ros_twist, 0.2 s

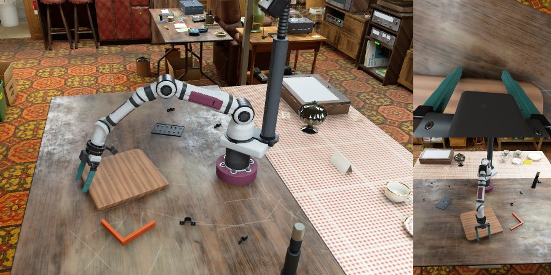R 410 -460 22, 39 -22 -89, -47 -88 1, 80. Camera 1142 506 932, -74 -42 -52, -51 86 3

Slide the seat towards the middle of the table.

twist: {linear: {x: -0.059, y: 0.044, z: 0.001}, angular: {x: 0.00, y: 0.00, z: 0.00}}
gripper: {position: 0.080}
